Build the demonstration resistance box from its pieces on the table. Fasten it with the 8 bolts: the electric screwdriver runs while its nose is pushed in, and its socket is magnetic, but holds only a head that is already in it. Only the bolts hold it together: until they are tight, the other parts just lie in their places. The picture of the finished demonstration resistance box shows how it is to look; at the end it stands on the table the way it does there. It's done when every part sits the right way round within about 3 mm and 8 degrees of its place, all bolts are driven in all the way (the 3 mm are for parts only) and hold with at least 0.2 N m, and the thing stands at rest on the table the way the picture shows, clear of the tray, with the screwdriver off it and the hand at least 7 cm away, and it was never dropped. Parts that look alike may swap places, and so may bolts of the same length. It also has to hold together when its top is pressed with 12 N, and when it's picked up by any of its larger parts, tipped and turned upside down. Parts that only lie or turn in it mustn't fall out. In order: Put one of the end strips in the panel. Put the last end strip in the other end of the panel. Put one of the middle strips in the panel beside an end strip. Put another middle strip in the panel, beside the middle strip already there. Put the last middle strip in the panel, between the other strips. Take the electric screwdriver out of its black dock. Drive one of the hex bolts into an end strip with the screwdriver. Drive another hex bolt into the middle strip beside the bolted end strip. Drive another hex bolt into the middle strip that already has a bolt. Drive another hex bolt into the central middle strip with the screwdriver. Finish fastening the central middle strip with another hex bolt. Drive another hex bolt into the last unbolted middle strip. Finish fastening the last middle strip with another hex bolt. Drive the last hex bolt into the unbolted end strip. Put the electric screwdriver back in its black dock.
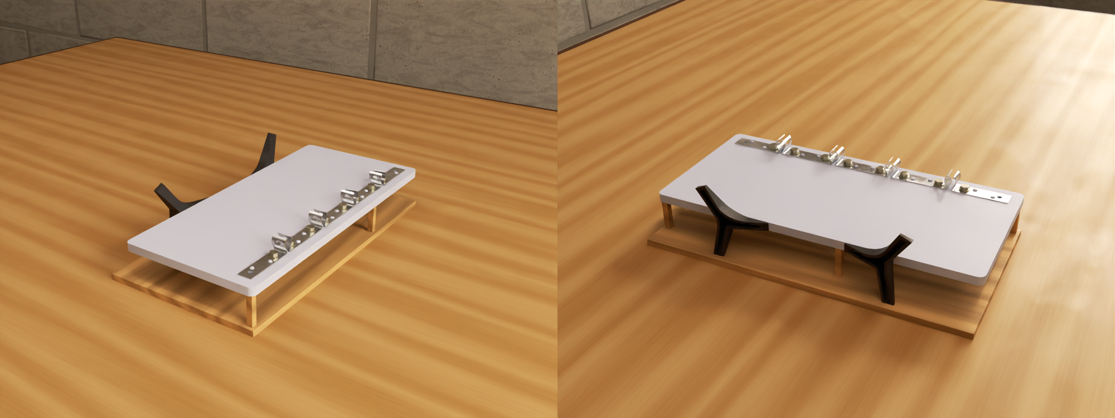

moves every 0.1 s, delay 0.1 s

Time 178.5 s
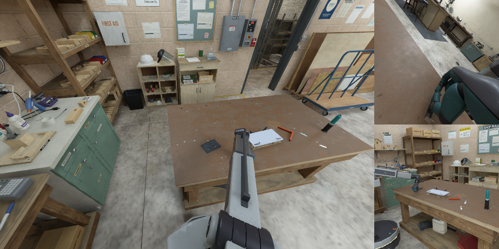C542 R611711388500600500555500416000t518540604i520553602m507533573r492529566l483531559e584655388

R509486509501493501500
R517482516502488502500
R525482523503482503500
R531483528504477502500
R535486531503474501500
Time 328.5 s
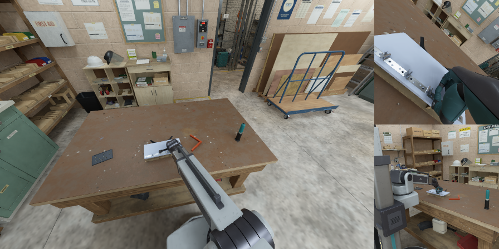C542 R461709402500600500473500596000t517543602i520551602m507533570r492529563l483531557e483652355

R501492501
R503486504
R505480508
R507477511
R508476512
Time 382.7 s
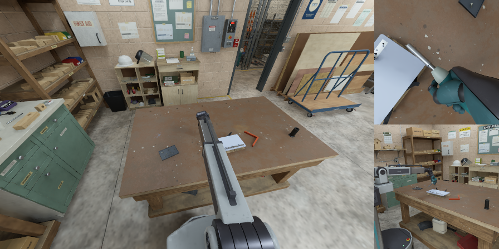C542 R542690440576556533439578510000t536565601i519532574m505528574r492526568l481527569e522637400

R450506502
R450507501l502500481
R451507500i500498487
R451506498
R451506497
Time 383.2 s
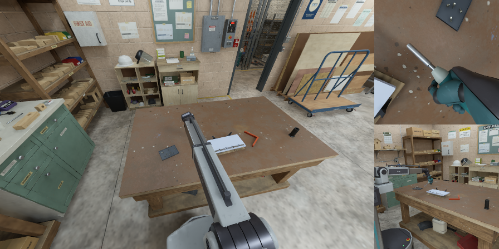C542 R515694440576556532438578509000t536566601i519532574m505528574r492526568l480527569e500640401

R451507495
R451507493
R451507491i501498486
R451507489499499500500
R452507488
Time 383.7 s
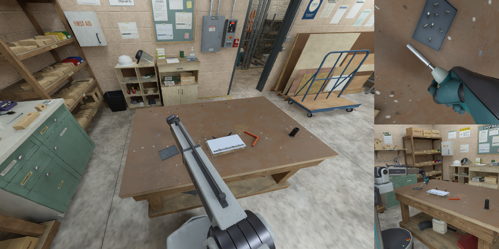C542 R488698436576556532439578509000t536566601i519532574m505528574r492526568l480527569e476644398

R452506486500500500500
R452505485
R453505485501500501500l502500481
R454506484i500498486
R455507483
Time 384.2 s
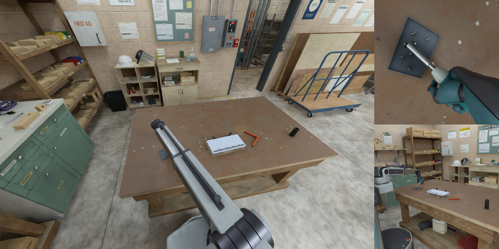C542 R464703428577555533439579510000t536566601i519531574m505528574r492526568l480527569e455648391

R459506483500500500500
R464504484501500500500
R473503488
R483502492
R492500496
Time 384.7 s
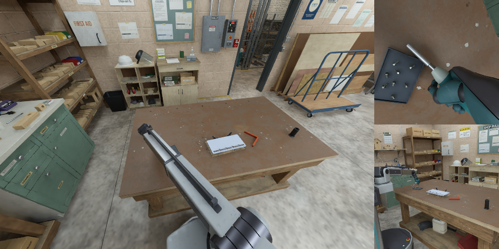C542 R447706420577554534440579511000t536566601i519531574m505528574r492526568l480527569e440651385

R498499499
hold
hold
hold
hold
hold
hold
hold
hold
hold
hold
Rt498504498
hold
hold
hold
hold
hold
hold
hold
Ri501498486
Rt499504498
Rl502500482
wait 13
Ri500498486
hold
hold
hold
hold
hold
hold
hold
hold
hold
hold
hold
Ri501498486
hold
hold
hold
hold
hold
hold
hold
hold
hold
Rt498503498
hold
hold
hold
hold
hold
hold
hold
Rt499504498
R502498502500500500500
R506497505501499498500
R512495511502499496500
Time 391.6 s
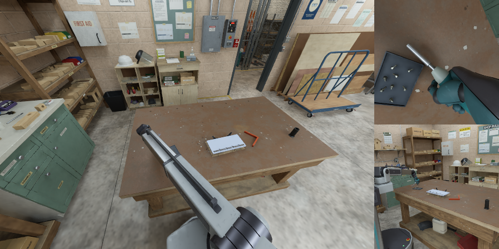C542 R447705421578553535441580511000t536565602i519531573m505528574r492526568l480527569e440651385

R520492518503499494500
R526491522503498492500
R527493523504498491500
R522498519504498492500
R515504513502499495500l503500482
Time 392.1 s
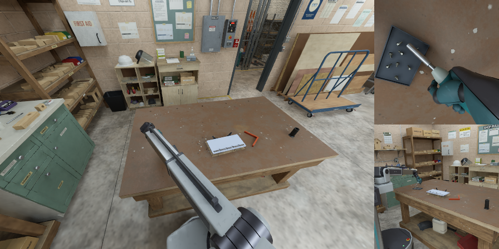C542 R459702432583539540452587515000t536565602i519531573m505528574r492526568l480527569e445652391

R508507507501499497500i500499487r499500492
R503506503
R501504500
Rl502500482
hold
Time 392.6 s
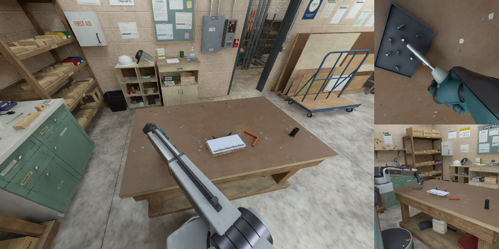C542 R461704433584536541455588516000t536566602i519532573m505528574r491526568l480527569e445656392

hold
hold
hold
Rr500501492
Ri501498487
hold
hold
hold
Rr500501492
hold
Rt498503499
hold
hold
hold
hold
hold
hold
hold
Rt499504498
hold
Ri500498488
Rt498504497
hold
hold
hold
hold
hold
Ri501498488
Rt499503498
hold
Rr501501492
hold
hold
Rt498503499
Rr500501492
hold
Rr499501492
hold
Rt499503498
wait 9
Rr500502492
hold
hold
Ri500498489
Rt498502499
hold
hold
hold
hold
Rr500501491
Rt499503499i501498489
hold
hold
hold
Rt498504498
Rr499501491
hold
R501501499
R501502498t499504497l501500483
R501503496
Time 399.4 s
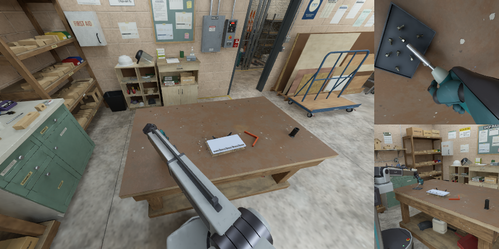C542 R461705433584536541455588516000t536565602i519531573m505528574r491526568l480527569e445656391

R501504494499499501500
R502504493
R503503493499499500500l502500482
R503504495497499499500r500501491
R502506497494500498500
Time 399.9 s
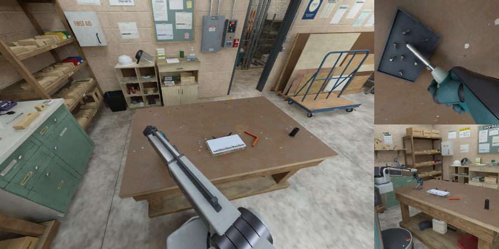C542 R462708429584536541456589512000t536565602i519531573m505528574r491526568l480527569e446658388

R501507498492501498500
R501508499491500498500t498503498l503500482
R501508499491500498500
R501508499492500498500
R502506498494500498500l502500482
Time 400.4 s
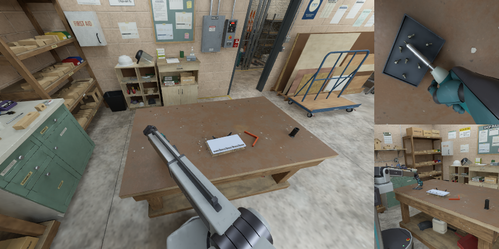C542 R463713428585537536460592499000t536566601i519531573m505528574r491526568l480527569e444662394

R502505497496501499500
R502503497497501500500r500500491
R502501497
R502500497
R502499497t498503499
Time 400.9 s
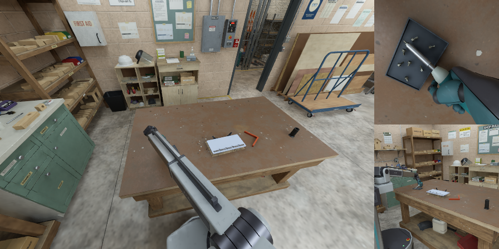C542 R463714426586538534461592496000t536565601i519531573m505528574r492526568l480527569e444663394

R502499497
R502499498
hold
R502499500
hold
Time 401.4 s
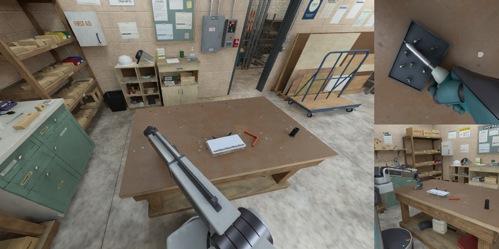C542 R464714426586538534461592496000t536565602i519531573m505528574r492526568l480527569e445663393

Rr501501492
Rt499504498
hold
hold
Rr500501492
hold
hold
Ri500498490r499501492
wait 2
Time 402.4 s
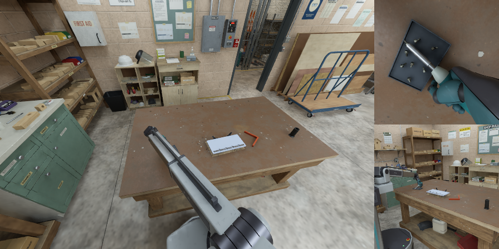C542 R464714425586538534461592496000t536565602i519531573m505528574r491526568l480527569e445663393

hold
hold
hold
hold
hold
hold
hold
hold
Ri501498490
hold
hold
Rr500501492
hold
hold
Rt498503498
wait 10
R501500499
R501500499501499500500
R501500499l502500482
R501500498501499501500
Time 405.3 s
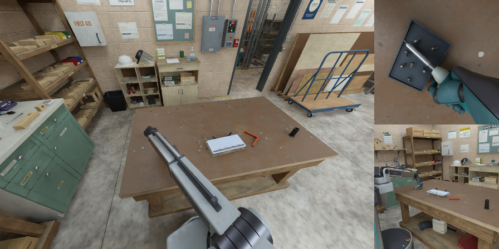C542 R464714425586537534461592497000t536565602i519531573m505528574r492526568l480527569e445663393

R502501497
R503501497
R503501497
hold
hold
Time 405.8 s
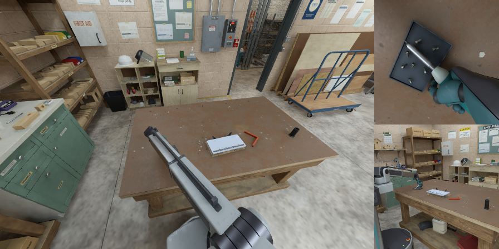C542 R465714425586538534461592497000t536565602i519531573m505528574r492526568l480527569e446663392

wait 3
R500500498
R500500499
R500499500
R500499501r501501491
R500499501t499504498
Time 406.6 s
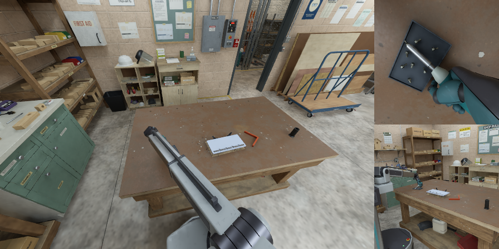C542 R464714425586538534461592497000t536565602i519531573m505528574r492526568l480527569e445663393

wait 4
Rr500501491
Ri500498491
hold
Rr499501491
hold
hold
hold
Rl502500481
hold
hold
Rt498504498
